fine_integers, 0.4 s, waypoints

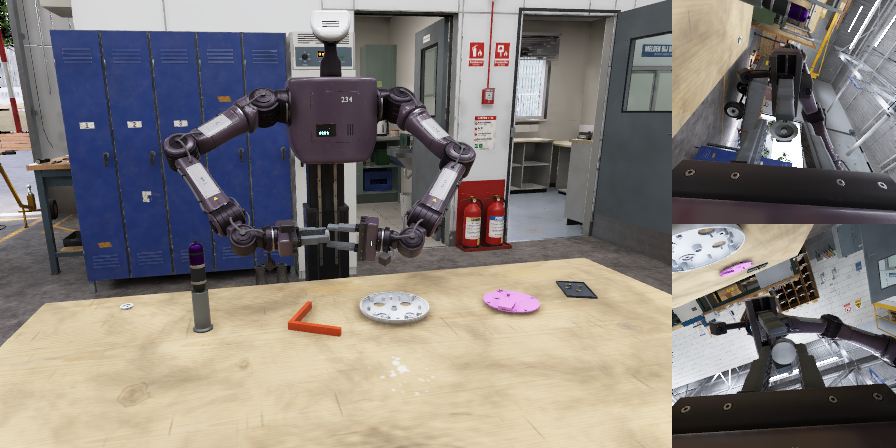R 441 -102 951, 0 100 0, -96 0 27, 28. L 446 -79 949, -30 -95 7, 22 0 98, 40. Base. Camera 1615 -292 1273, -95 18 -24, 19 98 -2
44074,-10184,95070,-10650,14108,14117,2768,44639,-7936,94872,15104,-746,-4160,3951,0,0,0

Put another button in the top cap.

44044,-10216,95070,-10654,14113,14114,3968,44646,-7906,94861,15107,-742,-4158,2851,2,3,-1
